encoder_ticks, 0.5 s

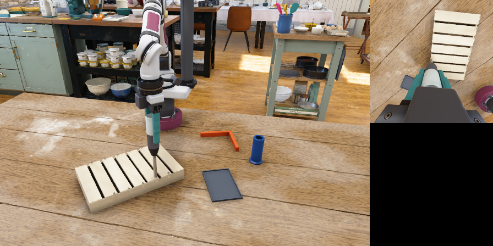R joints -14 33 82 -23 77 39, 444 109 956, 1 -1 -100, -72 -69 0, 35. Camera 1113 360 1376, -86 -20 -47, -23 97 0
1886,2419,2976,1790,2923,2494,35

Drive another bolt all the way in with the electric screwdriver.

1880,2422,2968,1785,2932,2497,1
